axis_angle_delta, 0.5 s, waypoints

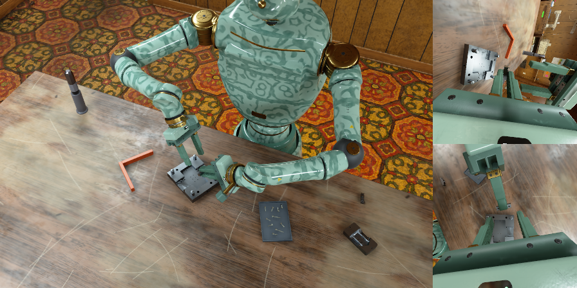R 521 -88 202, 22 47 -86, 97 -23 12, 51. L 535 -46 161, -13 -85 -51, -22 -48 85, 10. Base. Camera 1243 336 1279, -57 -27 -77, -41 91 -2

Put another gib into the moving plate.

right position: 0.1 0.1 -0.1
left position: 0.2 -0.1 0.0; rotation: -0.09 0.92 0.37 0.5; gripper: 0.0
base: 0.0 0.0 0.0
